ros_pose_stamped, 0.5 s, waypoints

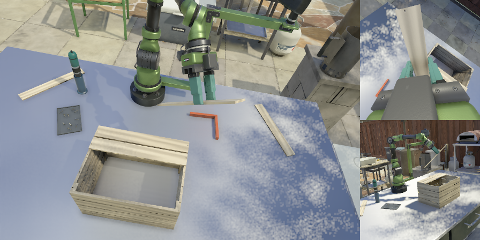R 358 232 388, 62 31 -72, 66 -70 27, 41. Camera 820 168 840, -64 1 -77, -13 98 12
pose: {position: {x: 0.3576, y: 0.2318, z: 0.3881}, orientation: {x: -0.841, y: -0.388, z: -0.377, w: 0.013}}
gripper: {position: 0.0414}

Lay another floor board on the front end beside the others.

pose: {position: {x: 0.4107, y: 0.1748, z: 0.3685}, orientation: {x: -0.954, y: -0.122, z: -0.270, w: 0.051}}
gripper: {position: 0.0314}
